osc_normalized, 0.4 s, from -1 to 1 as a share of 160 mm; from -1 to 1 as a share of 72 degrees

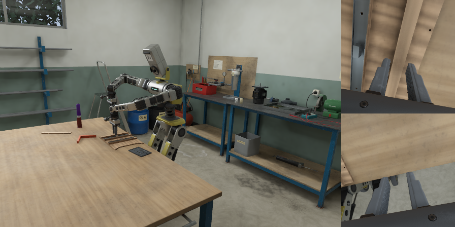R 370 -315 170, 0 -1 -100, 0 -100 1, 28. L 433 -106 36, -1 0 -100, 1 -100 0, 27. Base. Camera 1178 1722 708, -57 -79 -25, -82 58 3

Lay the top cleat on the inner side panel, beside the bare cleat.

[0.000, 0.000, 0.000, 0.000, 0.000, 0.000, 0.49, -0.013, 0.172, 0.245, 0.000, 0.000, 0.000, 0.51, 0.000, 0.000, 0.000]
